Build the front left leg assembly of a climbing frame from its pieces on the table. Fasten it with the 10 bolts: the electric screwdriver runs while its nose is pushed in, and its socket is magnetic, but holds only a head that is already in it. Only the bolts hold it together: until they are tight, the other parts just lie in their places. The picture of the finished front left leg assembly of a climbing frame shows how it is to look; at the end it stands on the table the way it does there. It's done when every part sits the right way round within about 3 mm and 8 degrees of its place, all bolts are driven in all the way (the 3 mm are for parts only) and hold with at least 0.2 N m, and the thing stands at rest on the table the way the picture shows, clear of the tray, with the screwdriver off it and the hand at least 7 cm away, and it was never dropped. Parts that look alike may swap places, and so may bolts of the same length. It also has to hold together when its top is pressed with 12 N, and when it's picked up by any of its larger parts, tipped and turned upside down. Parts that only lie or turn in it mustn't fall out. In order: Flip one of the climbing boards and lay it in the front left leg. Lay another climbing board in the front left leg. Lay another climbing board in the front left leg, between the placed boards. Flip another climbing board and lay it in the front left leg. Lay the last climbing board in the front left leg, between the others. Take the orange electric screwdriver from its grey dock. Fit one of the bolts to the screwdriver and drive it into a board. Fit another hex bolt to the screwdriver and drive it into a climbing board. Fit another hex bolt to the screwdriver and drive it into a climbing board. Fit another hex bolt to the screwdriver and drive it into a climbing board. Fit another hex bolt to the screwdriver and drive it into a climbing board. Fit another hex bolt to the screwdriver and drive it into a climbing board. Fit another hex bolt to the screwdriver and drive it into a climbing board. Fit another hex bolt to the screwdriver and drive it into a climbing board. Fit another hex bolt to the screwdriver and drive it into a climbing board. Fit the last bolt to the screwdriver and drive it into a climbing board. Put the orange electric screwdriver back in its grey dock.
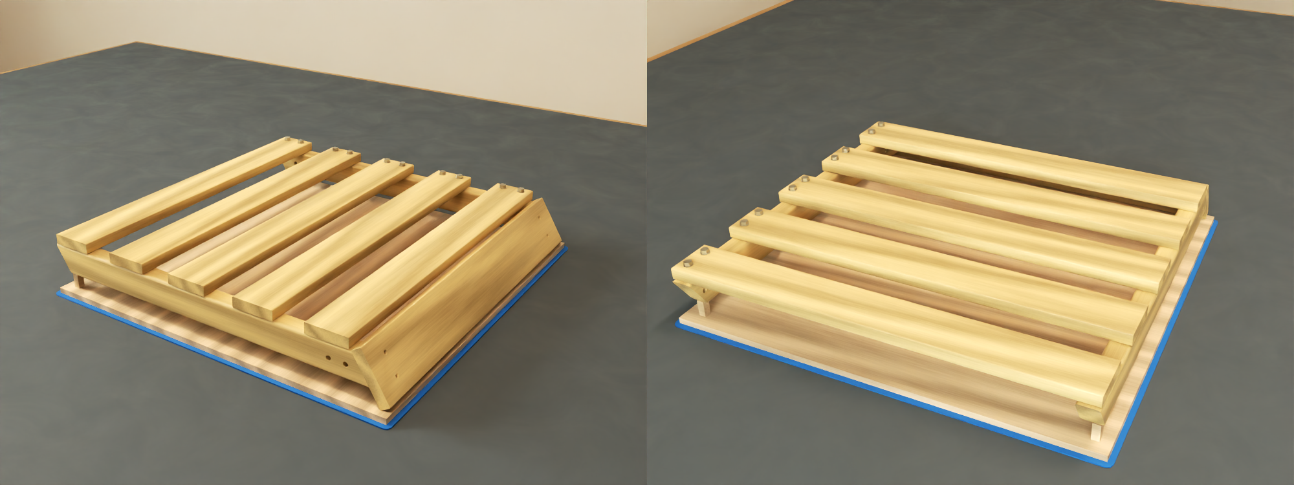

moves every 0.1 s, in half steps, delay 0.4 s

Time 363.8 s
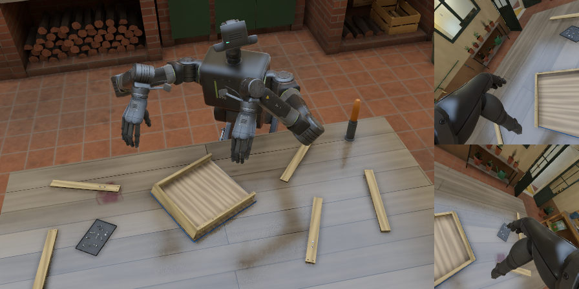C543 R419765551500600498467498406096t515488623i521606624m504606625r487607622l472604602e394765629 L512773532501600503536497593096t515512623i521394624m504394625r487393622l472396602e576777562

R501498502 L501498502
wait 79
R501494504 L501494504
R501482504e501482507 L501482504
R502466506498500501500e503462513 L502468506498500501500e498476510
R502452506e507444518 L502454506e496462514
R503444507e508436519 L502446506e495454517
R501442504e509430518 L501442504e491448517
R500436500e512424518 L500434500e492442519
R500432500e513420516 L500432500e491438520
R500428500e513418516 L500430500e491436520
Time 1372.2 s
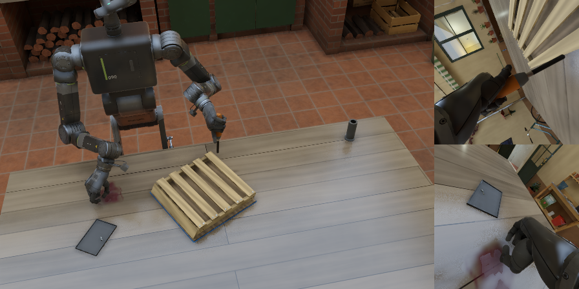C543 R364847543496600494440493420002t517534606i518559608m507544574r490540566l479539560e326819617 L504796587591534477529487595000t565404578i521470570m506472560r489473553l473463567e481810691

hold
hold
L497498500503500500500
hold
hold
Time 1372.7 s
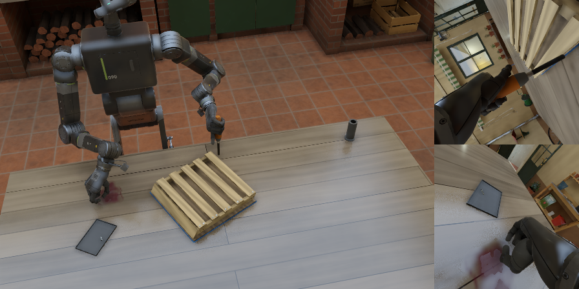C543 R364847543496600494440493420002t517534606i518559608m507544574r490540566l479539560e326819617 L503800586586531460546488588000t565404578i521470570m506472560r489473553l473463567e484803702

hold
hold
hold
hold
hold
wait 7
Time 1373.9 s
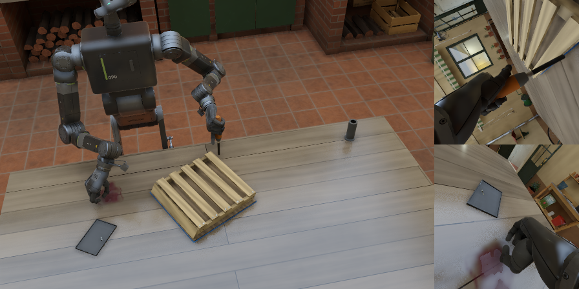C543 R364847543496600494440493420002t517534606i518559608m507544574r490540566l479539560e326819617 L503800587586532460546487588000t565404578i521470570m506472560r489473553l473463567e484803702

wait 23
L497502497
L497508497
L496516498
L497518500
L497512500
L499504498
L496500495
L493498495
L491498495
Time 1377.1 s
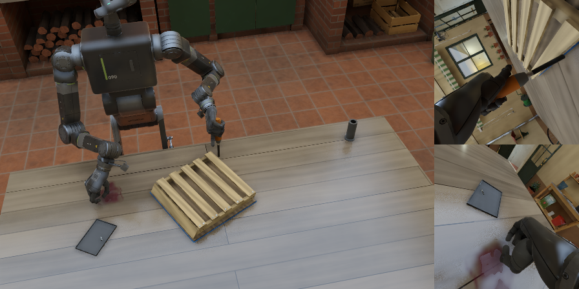C543 R364847543496600494440493420002t517534606i518559608m507544574r490540566l479539560e326819617 L503803586586532460546487588000t565404578i521470570m506472560r489473553l473463567e482804703

hold
L493498495
L492498493
L492498493
L493496495
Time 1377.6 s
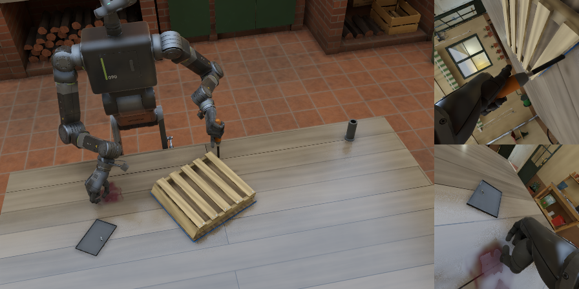C543 R364847543496600494440493420002t517534606i518559608m507544574r490540566l479539560e326819617 L502804586586532460546487588000t565404578i521470570m506472560r489473553l473463567e482804702

hold
hold
L496498498
hold
hold
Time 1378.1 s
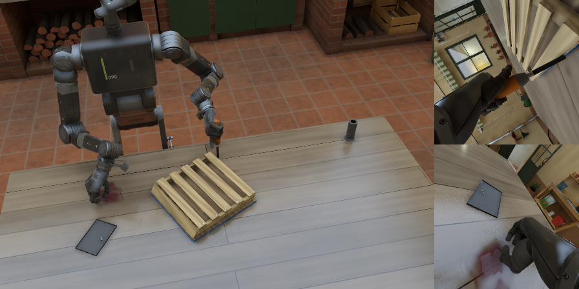C543 R364846543496600494440493420002t517534606i518559608m507544574r490540566l479539560e326819617 L501804585586531460546486588000t566404579i521470571m506472560r489473553l473463566e482805701

hold
hold
hold
hold
hold
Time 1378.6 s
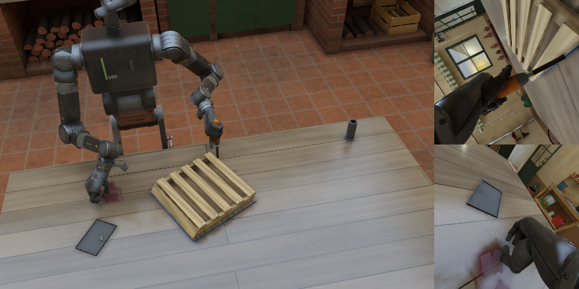C543 R364847543496600494440493420002t517534606i518559608m507544574r490540566l479539560e326819617 L501804585586531460546486588000t566404579i521470571m506472560r489473553l473463566e481805701

hold
hold
hold
hold
hold
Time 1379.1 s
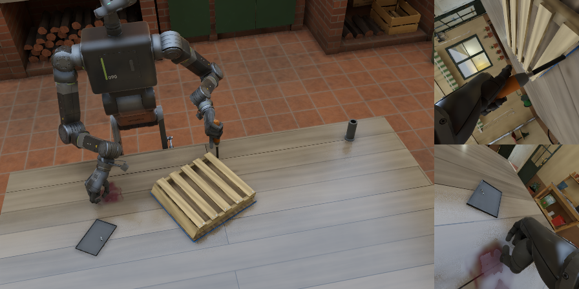C543 R364847543496600494440493420002t517534606i518559608m507544574r490540566l479539560e326819617 L501804585586531460546487588000t566404579i521470571m506472560r489473553l473463566e481805701

hold
hold
hold
hold
hold
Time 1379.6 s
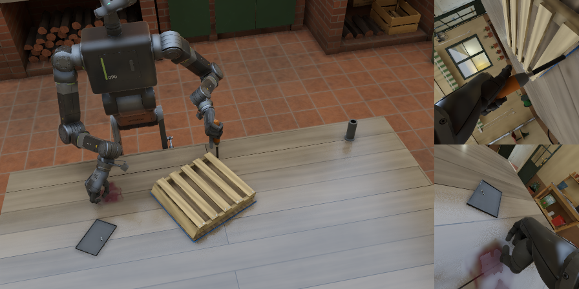C543 R364847543496600494440493420002t517534606i518559608m507544574r490540566l479539560e326819617 L501804585586531460546487588000t566404579i521470571m506472560r489473553l473463566e481805701

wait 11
L499498498
L500498500
L504498502
L505496503
L504494502
L500488500
L497478500
L497464500
L499454498
L500458497
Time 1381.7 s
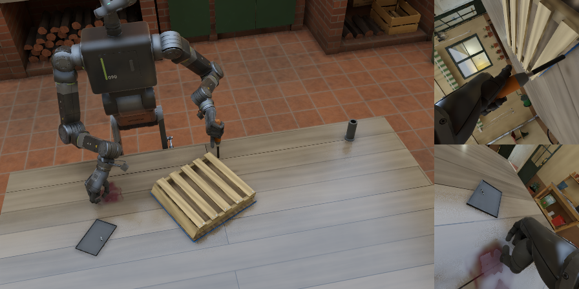C543 R364847543496600494440493420002t517534606i518559608m507544574r490540566l479539560e326819617 L502804586586532460546487588000t565404579i521470571m506472560r489473553l473463566e482804702

L500474497
hold
hold
hold
hold
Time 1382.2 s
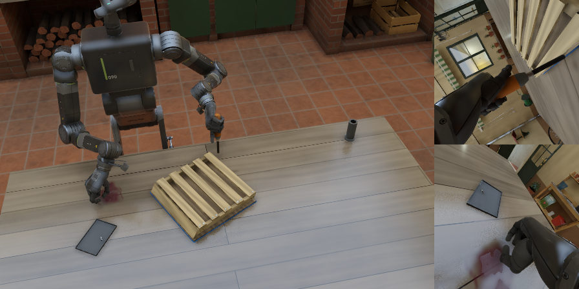C543 R364846543496600494440493420002t517534606i518559608m507544574r490540566l479539560e326819617 L502796586586532460546487588000t565404579i521470571m506472560r489473553l473463566e487802700

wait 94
B507500500
B520500500
B536500500
B549499500
B557499500
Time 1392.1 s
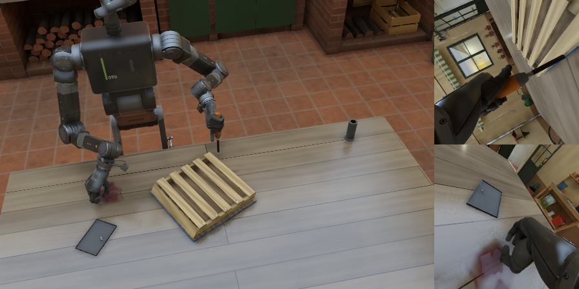C543 R364846543496600494440493420002t517534606i518559608m507544574r490540566l479539560e326819617 L502795586586532460546487588000t565404579i521470571m506472560r489473553l473463566e488802699

B560499500
B557500500
B551500500
B538500500
B525499500
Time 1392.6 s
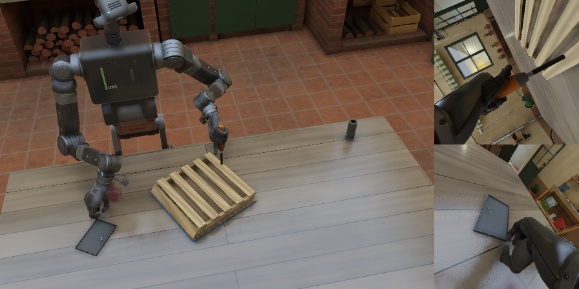C543 R368847521496600494440493420002t517534606i518559608m507544574r490540566l479539560e329819598 L506795563586532460546487588000t565404579i521470571m506472560r489473553l473463566e491802679

hold
hold
hold
hold
hold
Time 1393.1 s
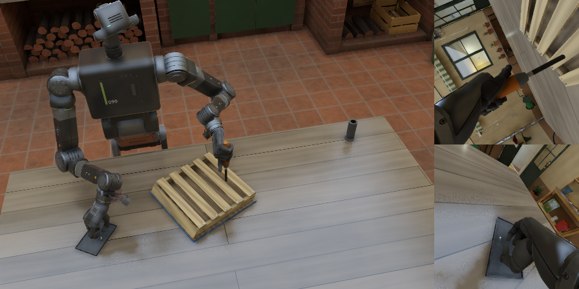C543 R372847500496600494440493420002t517534606i518559608m507544574r490540566l479539560e333819576 L510795542586532460546487588000t565404579i521470571m506472560r489473553l473463566e495802658

hold
hold
hold
hold
hold
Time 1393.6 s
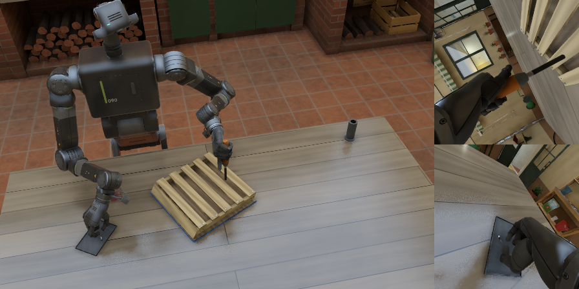C543 R372847501496600494440493420002t517534606i518559608m507544574r490540566l479539560e333819576 L510795544586532460546487588000t565404579i521470571m506472560r489473553l473463566e495802657

hold
hold
hold
hold
hold
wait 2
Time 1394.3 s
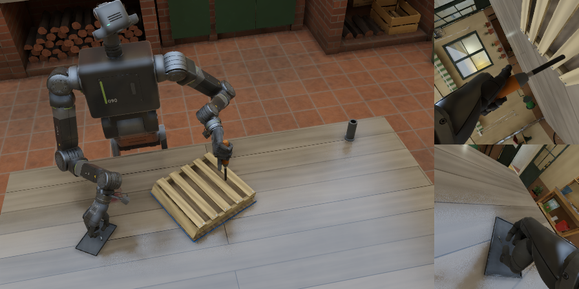C543 R372847501496600494440493420002t517534606i518559608m507544574r490540566l479539560e333819575 L510795544586532460546487588000t565404579i521470571m506472560r489473553l473463566e495802657

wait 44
R498502494500502500500 L491494489
R498506488500506500500 L481492477501498502500
R501514482500508500500 L468488457501494502500
R501520479500512500500 L455484441501490502500
R501522482500510500500 L444480430500490500500
R500518487500506500500 L438478426500490500500e451550368
R498512494 L437478425500490503500
L436478423500490503500
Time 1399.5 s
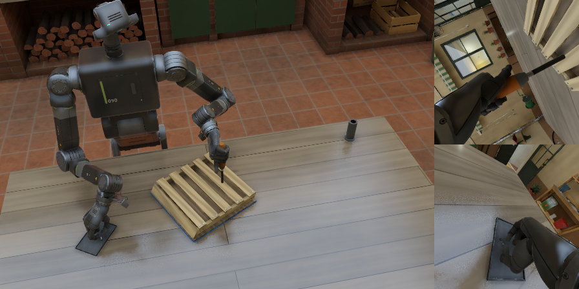C543 R372849499496600494437492423002t517534606i518559608m507544574r490540566l479539560e335819574 L505794538587532462543487589000t565404579i521470571m506472560r489473553l473463566e495806649

L437478425500490500500
L441478429500490500500
L452480443
L467486462498496501500
Rt501500500 L482492481
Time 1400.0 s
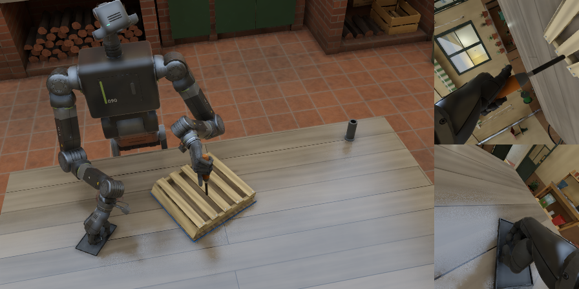C543 R372852497495600494434492425002t517534606i518559608m507544574r490540566l479539560e337819573 L490789519590532471535487593000t565404579i521470571m506472560r489473553l473463566e482817616

L492496493
hold
hold
Rt500499501
R500500500
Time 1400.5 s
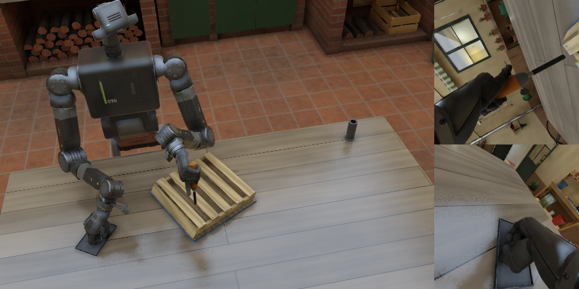C543 R372852497495600494434492425002t517535606i518559608m507544574r490540566l479539560e337819573 L482786509592531475530488595000t565404579i521470571m506472560r489473553l473463566e472817598

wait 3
Rt500499501
R498502501
hold
R498500501500502500500t500502499i500497499m500500499r500500499l500500499
Rt501505498i501495498m500500497r500500497l501500497
Rt500506497i501494497
R500500500t500505498m500500497r500500497l501501497 L498496501
R500500500t499497502i499503502m500500503r500500502l500500502
R500500500m500499503r500500502l500500502
R498498501t500495503i499505503
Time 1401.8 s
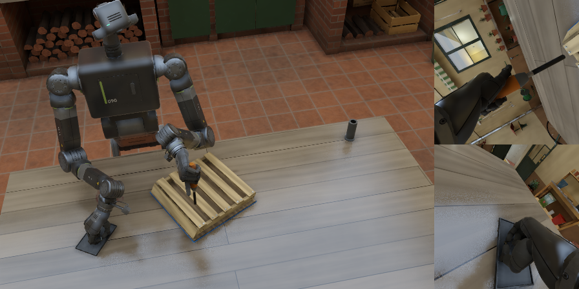C543 R372852497495600494433493426000t518536605i519557607m507544573r490540564l479539558e337819573 L482786509592532475530488595000t565404579i521470571m506472560r489473553l473463566e472817598

Rm500500501r500500502l500500501
Rt500497502i499503502l500500501
hold
hold
Rt500499501i500500501
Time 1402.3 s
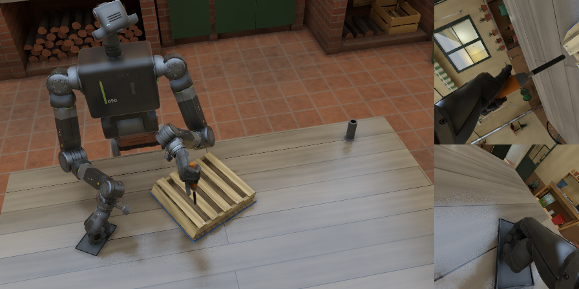C543 R372852497495600494433492426000t517537606i519557607m507543574r490540564l479539558e338819573 L482786509592532475530488595000t565404579i521470571m506472560r489473553l473463566e472817598

Rt500504500i501495500
hold
R498502501i501494500
Rt500503500i500496500
Rt500499500i500499500
Rt500502498i500498498m500500499r500500499l500500499
Rt501503497i501496497m500500497r500500497l500500497
